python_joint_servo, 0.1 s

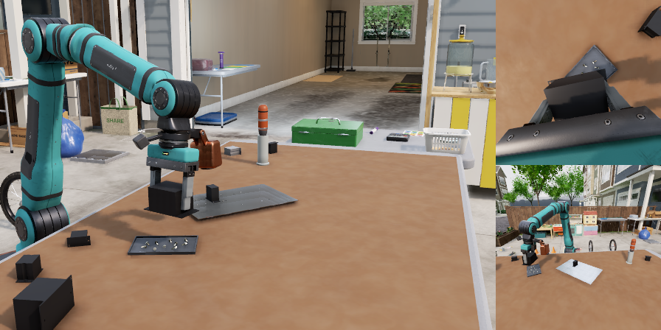R joints 27 10 97 -9 71 -97, 664 -350 113, -4 -14 -99, -95 30 0, 77. Camera 1116 -1372 475, -25 94 -25, 97 26 0
arm.servo_j([0.479, 0.179, 1.694, -0.154, 1.245, -1.695])
arm.gripper.move(0.077)

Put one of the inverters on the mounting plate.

arm.servo_j([0.387, 0.165, 1.702, -0.145, 1.279, -1.525])
arm.gripper.move(0.066)
